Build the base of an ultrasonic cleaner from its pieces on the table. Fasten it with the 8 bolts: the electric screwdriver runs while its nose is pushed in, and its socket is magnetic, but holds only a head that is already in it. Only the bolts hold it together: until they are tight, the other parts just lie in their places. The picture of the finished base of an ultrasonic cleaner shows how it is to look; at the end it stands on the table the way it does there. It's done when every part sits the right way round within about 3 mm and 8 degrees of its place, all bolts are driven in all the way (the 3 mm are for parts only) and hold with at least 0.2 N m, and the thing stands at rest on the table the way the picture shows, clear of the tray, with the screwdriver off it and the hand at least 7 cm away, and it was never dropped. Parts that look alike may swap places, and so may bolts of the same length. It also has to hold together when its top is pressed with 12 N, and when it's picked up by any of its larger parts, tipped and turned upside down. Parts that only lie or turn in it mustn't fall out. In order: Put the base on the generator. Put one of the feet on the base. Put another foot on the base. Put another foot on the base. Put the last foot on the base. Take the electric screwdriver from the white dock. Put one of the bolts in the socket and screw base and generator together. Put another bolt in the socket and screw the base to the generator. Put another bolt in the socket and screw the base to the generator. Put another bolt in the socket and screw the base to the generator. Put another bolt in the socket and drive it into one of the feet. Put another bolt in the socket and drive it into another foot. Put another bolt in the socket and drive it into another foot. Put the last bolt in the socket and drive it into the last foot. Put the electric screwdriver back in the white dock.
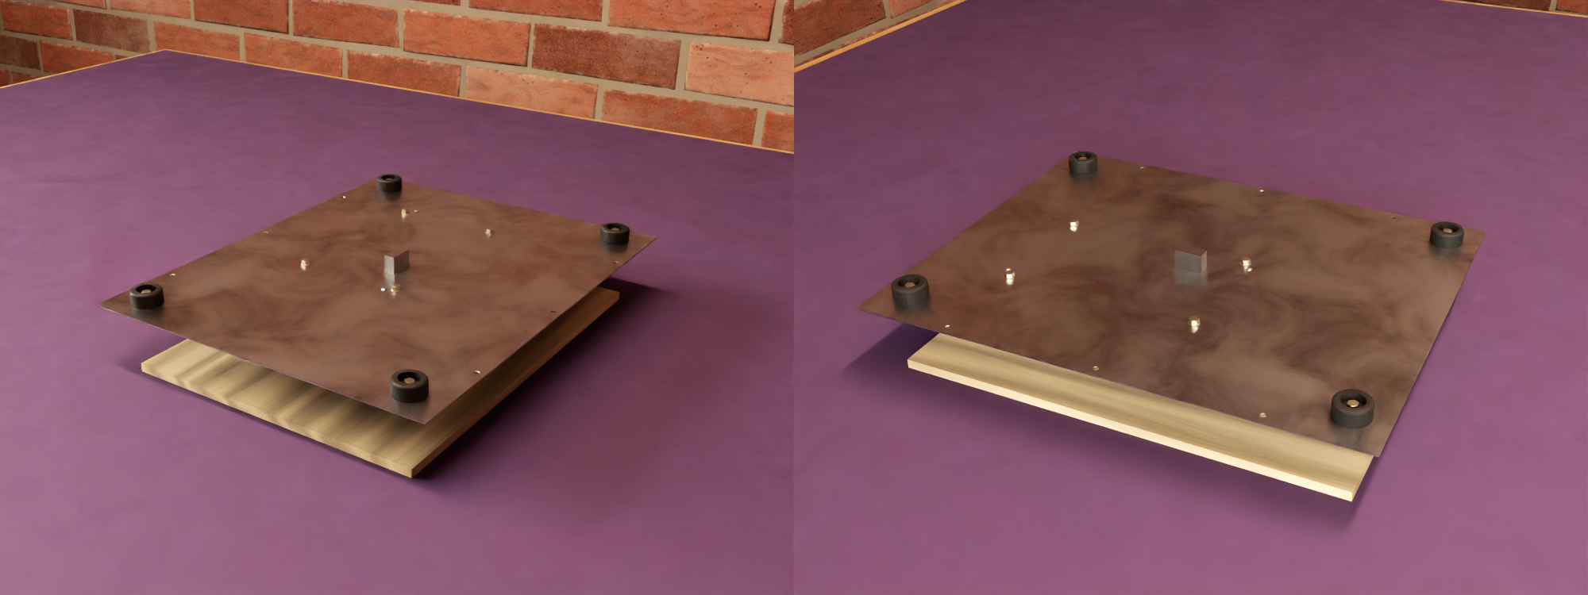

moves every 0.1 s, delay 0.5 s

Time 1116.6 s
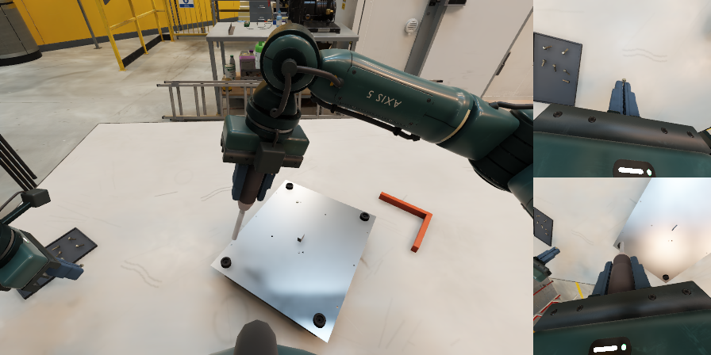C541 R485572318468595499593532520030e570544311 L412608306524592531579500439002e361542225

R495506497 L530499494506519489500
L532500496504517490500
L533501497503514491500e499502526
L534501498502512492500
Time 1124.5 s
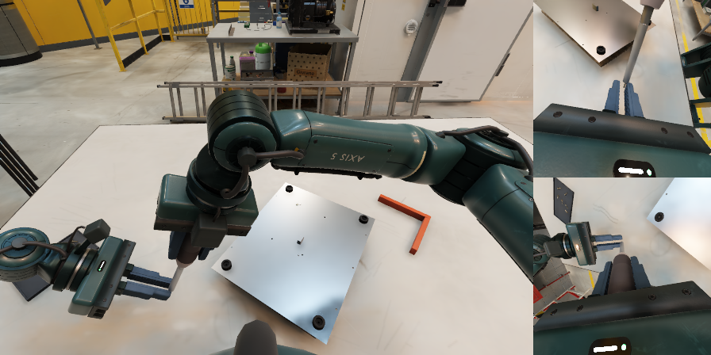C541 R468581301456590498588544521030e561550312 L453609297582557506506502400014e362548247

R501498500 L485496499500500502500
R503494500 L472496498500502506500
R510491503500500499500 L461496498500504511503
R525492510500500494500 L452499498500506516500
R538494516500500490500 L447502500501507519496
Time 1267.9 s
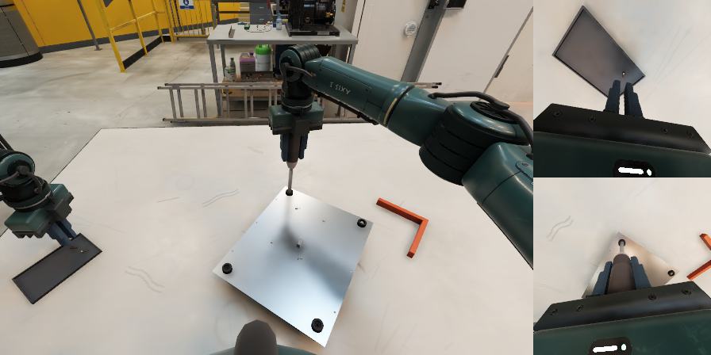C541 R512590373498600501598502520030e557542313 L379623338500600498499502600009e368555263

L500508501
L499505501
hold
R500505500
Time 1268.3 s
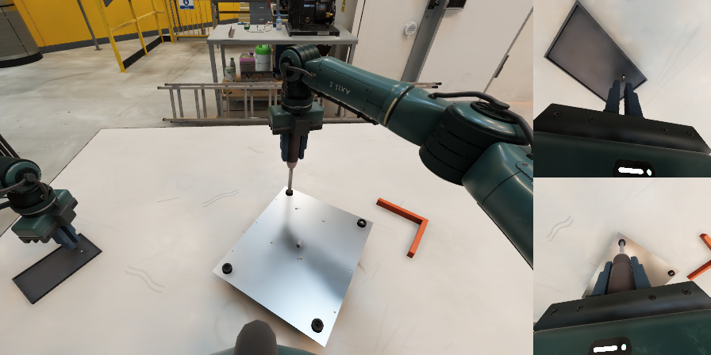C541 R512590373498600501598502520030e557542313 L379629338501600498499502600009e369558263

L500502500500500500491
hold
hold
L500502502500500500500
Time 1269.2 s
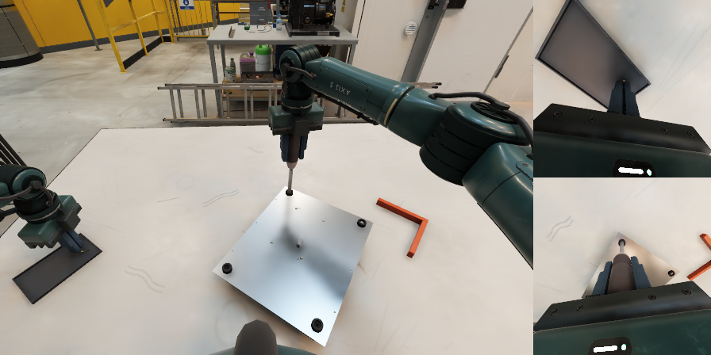C541 R512590373498600501598502521030e557542313 L379632338500600498499502600002e370558264

hold
L500501501
L500498500
L500492500
L499484500
L499481501
L500484501
L501489501
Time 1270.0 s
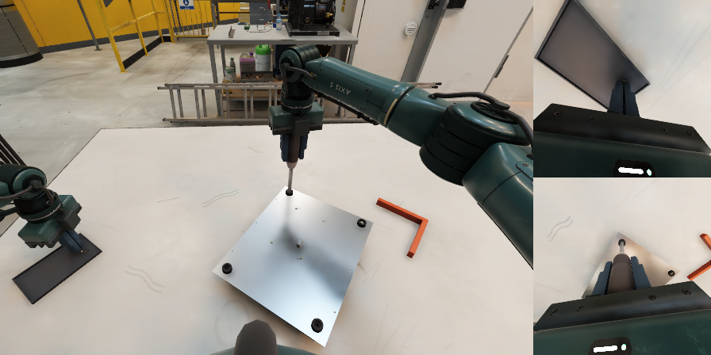C541 R512590373498600501598502520030e557542313 L379632338500600498499502600002e370558264

hold
hold
hold
hold
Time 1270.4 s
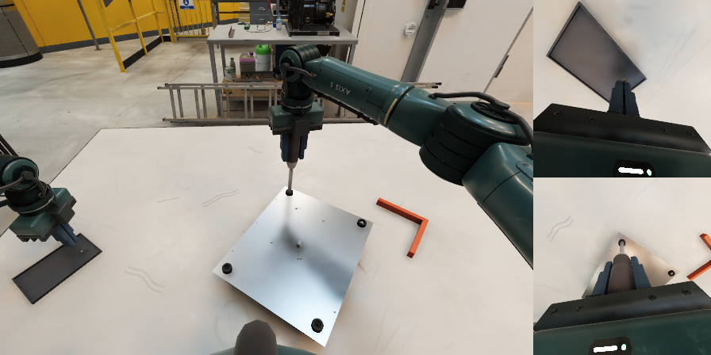C541 R512590373498600501598502520030e557542313 L379625339500600498499502600002e369556263

hold
L500500500
hold
R500503500 L502499498500503500500
R500502500 L505498496500510500500
R500499500 L509496492500518500500
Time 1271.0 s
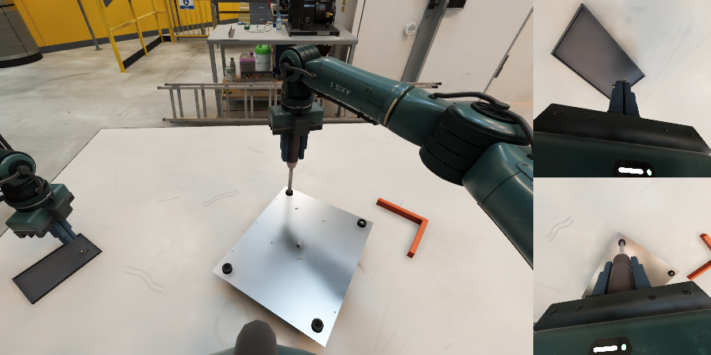C541 R512590373498600501598502520030e557542313 L379623338500600498499502600002e368556263

R500496500 L513493488500526500500
R500492500 L516493486500531500500
R500485500 L516493486499532500500
R497481495500500501500 L516495485499532500500
R493483486500500502500 L516496485500531500500
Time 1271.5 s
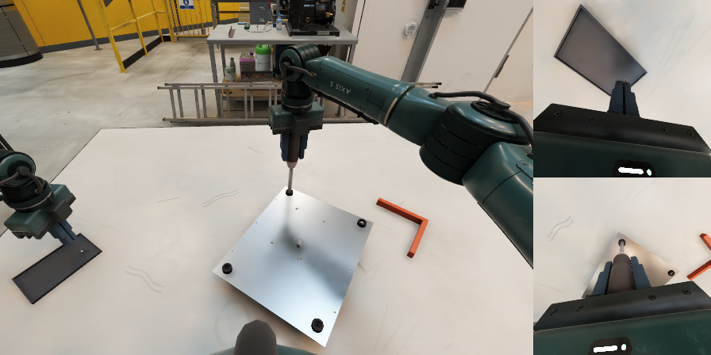C541 R512589373498600501598502520030e557542313 L381622336500600498513502599002e368555261

R486487475500500504500 L517497485500532499500
R479491463499500507500 L516496485500532500500
R475495456499500508500 L516497485500531500500e497494494
R474497454499500508500 L516497485500531500500
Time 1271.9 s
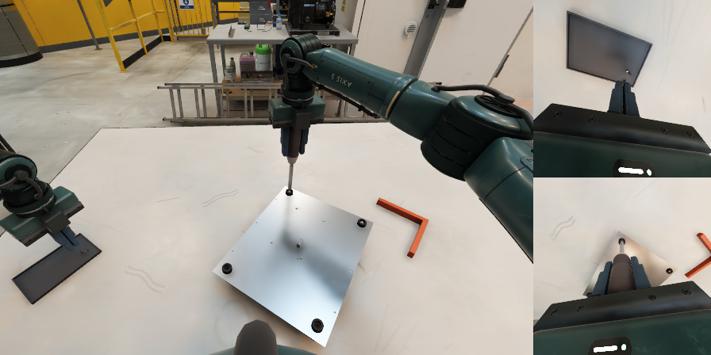C541 R512584372497600500598503521030e557540313 L389619330498600498557503582002e366553257

R473498453499500508500 L516497486501532500500
R473497453499500508500 L516498486502532500500
R474497453499499509500 L516498487504530499500
R474497454499499509500 L516498488507529498500
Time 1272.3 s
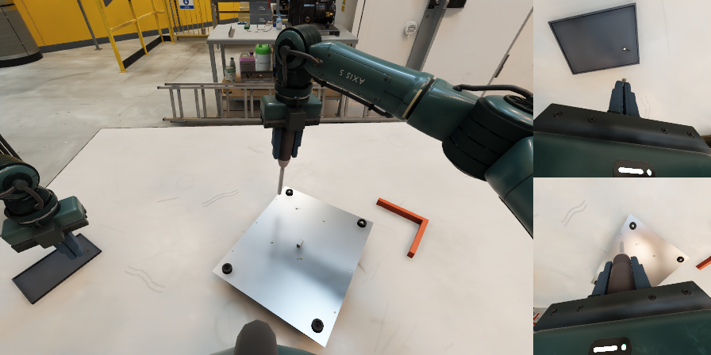C541 R504580357488599501597511521030e566541312 L398618323498600499588503547002e364551254

R474497454499500508500 L516497489510529497500
R473496452499500508500 L516497490514528495500
R473496452499500508500 L517497490515527494500
R474496453499500508500 L517496490515526493500
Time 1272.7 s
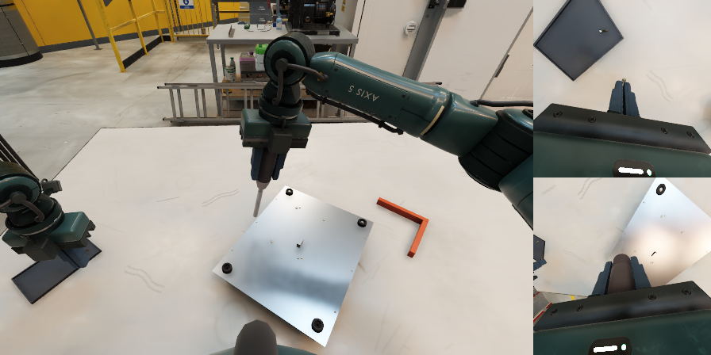C541 R493579337477597500595523521030e571545311 L405616316498600504600502502002e363550250

R475497457499500508500 L517496490515526491500
R476499461499499507500 L518496489514526489500
R481503472499499505500 L519496488513526488500
R489507486 L519496489512526487500
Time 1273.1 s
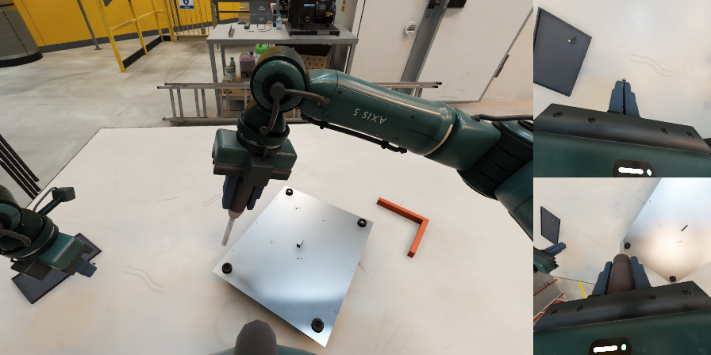C541 R481578317465594499592534521030e570548311 L412615310509597521592500460002e361546240

R495507496500500501500 L520496490511525487500
L522497490509524487500
L526498491507522488500
R500500500 L530499494506519489500
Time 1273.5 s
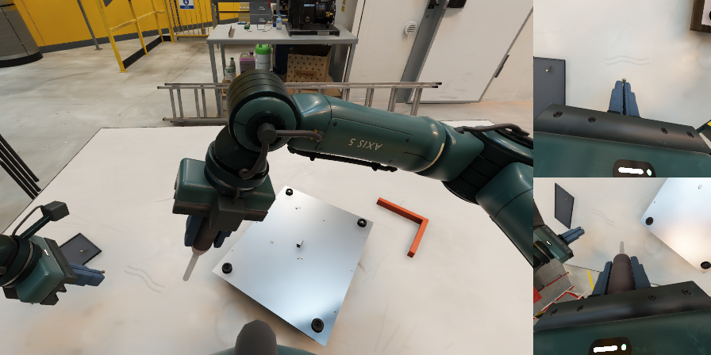C541 R472578301456590498588543521030e564550312 L420613305534588533570500428002e361541229

L533500496504517490500
L535502497503515491500
L536502498502513492500
L536502499502513492500
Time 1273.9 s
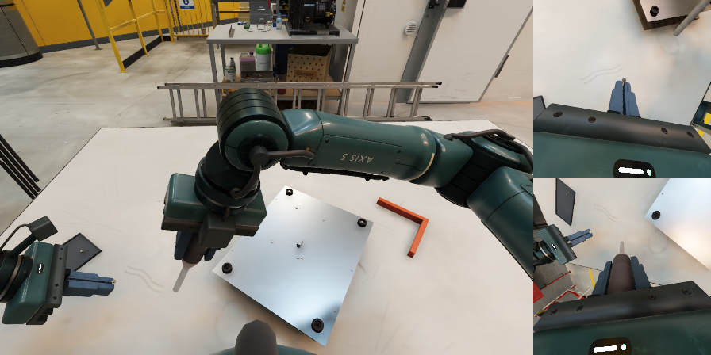C541 R470580300456590498587544521030e563551311 L429611300561575527541500409002e361540228

L531501500502511493500e505513526
L523501500501508495500
L514501500501505497500
hold
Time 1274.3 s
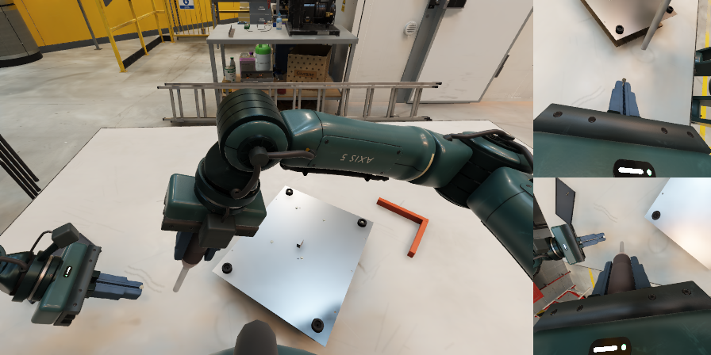C541 R470580300456590498587544521030e563551311 L443612298575564515519501402002e361547237

hold
hold
hold
hold
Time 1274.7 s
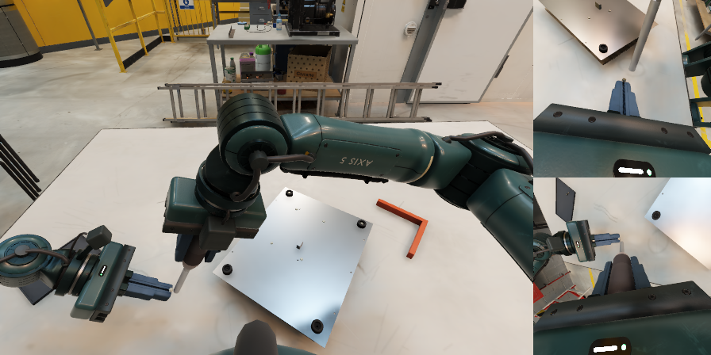C541 R470581300456590498587544521030e563552311 L453614298581558506506502400002e363553246

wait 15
R499501502
R497503503
R497504503
R497503503
R497503502 L500499500
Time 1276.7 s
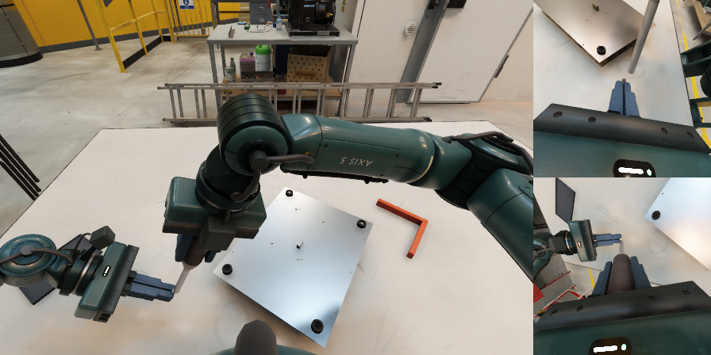C541 R470581300456590498587544521030e563552311 L453614298581558506506502400002e363553246

R498503501
R498504500
R498504499
R498505499
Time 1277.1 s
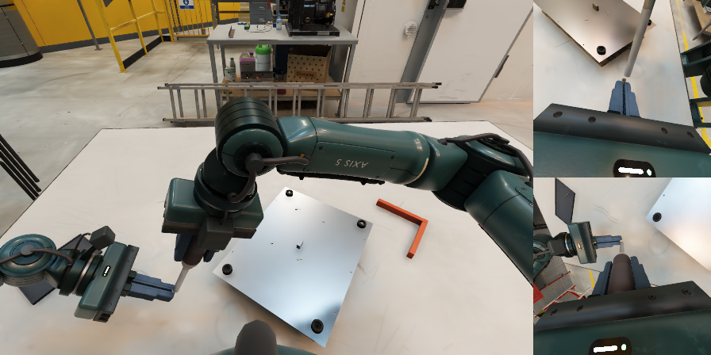C541 R469583301456590498587544521030e563553311 L453614298581558506506502400002e363553246

R497506499
R497507500
R497507500
R498506500
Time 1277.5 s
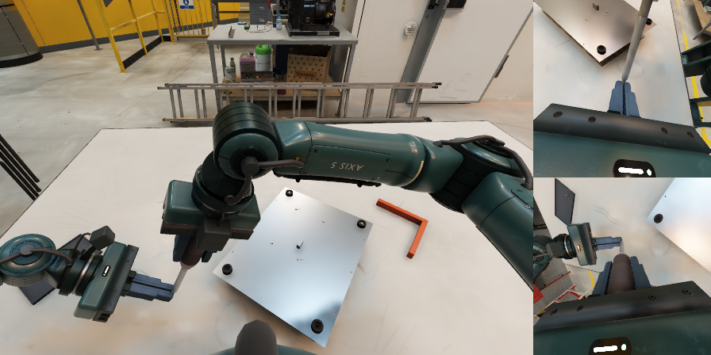C541 R468584301456590498587544521030e562554311 L453614298581558506506502400002e363553246

hold
R499504499
R500503499
R501501500
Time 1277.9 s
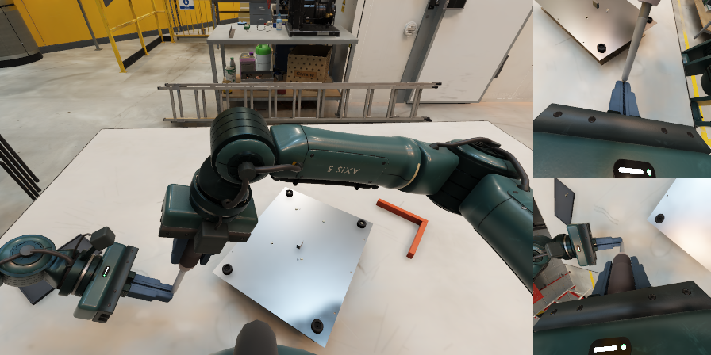C541 R467586301455589498587544521030e561555311 L453614298581559506506502400001e363553246

R501499500
R501498500 L502497500
hold
hold
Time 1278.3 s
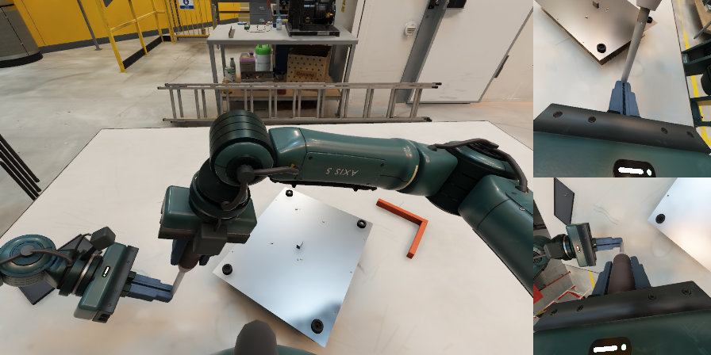C541 R467586301455589498587544521030e561555311 L453614298581559506506502400002e363553246

hold
hold
hold
hold
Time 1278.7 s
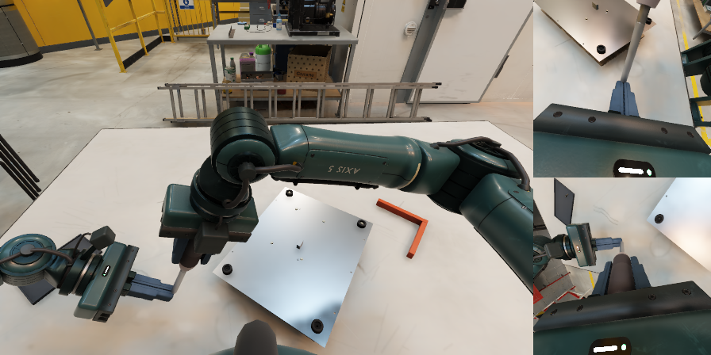C541 R468585301456590498588544521030e562554311 L453614298581558506506502400000e363553246

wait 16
L501499500500500499514
L501499500500500499512
hold
hold
R500499500
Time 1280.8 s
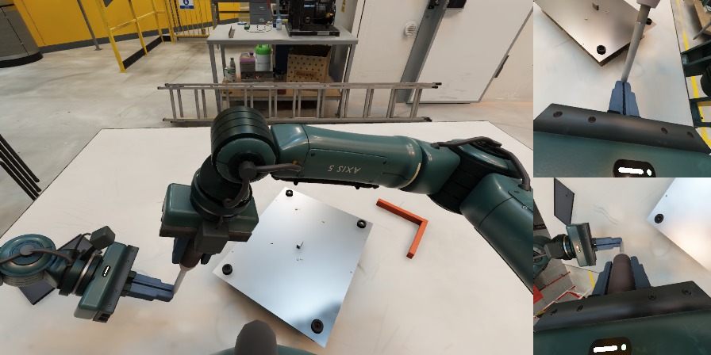C541 R468585301456590498587544521030e562554311 L453614298581558506506502400002e363553246

hold
L497500500
L492498500
R501498500 L483497500500498502500
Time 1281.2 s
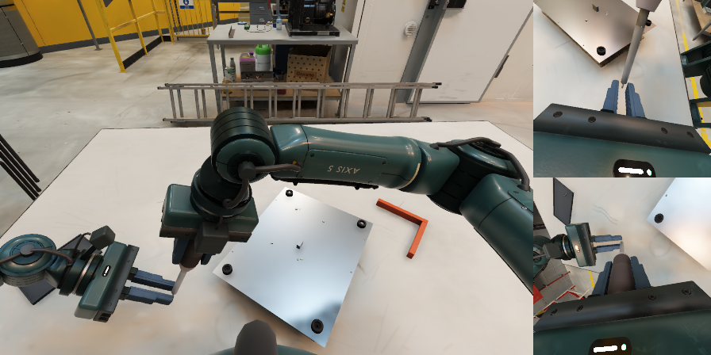C541 R468586301456590498588544521030e561554311 L453613298582557506506502400014e363553246

R504494500 L470496500499492505500
R512491498500500498500 L460496501498486508503
R527491494500500494500 L453499502497481512500
R541493491500500490500 L453501503496477515495
R550495489500500488500 L461502505494476515500e500487474
